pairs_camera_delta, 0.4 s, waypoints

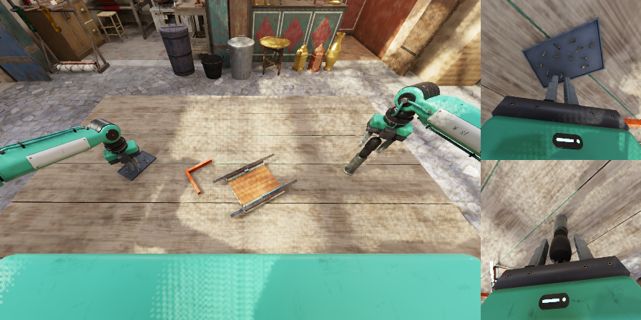R 499 -52 640, 0 61 79, 86 40 -31, 53. L -468 28 740, 0 61 79, 86 -40 31, 13. Base. Head 0 52. Camera 640, 0 -61 -79

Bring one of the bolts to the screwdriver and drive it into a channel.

R: position x=+0 y=+1 z=+2 rotation rx=+0.1 ry=+0.0 rz=+0.0 grip=-1 | L: position x=+0 y=+0 z=+0 rotation rx=+0.0 ry=-0.2 rz=+0.1 grip=+1 | base forward=+0 left=+0 turn_left=+0.0 | head pan=+1.0 tilt=+0.0
